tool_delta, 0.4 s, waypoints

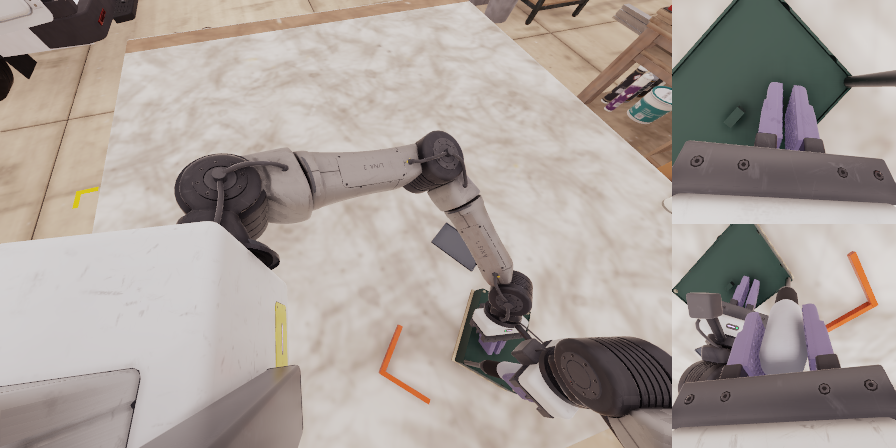R 327 462 -76, 11 98 -18, -82 -1 -57, 34. L 383 632 -36, 5 79 -62, -100 -1 -10, 8. Base. Camera 1461, 0 91 42, 100 0 0

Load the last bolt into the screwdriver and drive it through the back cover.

R499500505500500501479 L500500500500500500501
